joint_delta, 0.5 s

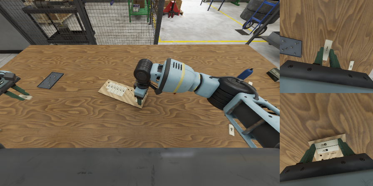R joints 101 14 -82 90 71 -93 7, 495 -15 784, 0 0 -100, -92 39 0, 72. L joints 116 81 -90 83 -90 86 -97, 462 593 853, 0 -1 -100, -99 16 0, 19. Torso joints 359. Base. Head 0 55. Camera 202 0 1249, 57 0 -82, 0 -100 0

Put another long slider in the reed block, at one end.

R500499500497499501498515 L500500500500500500500496
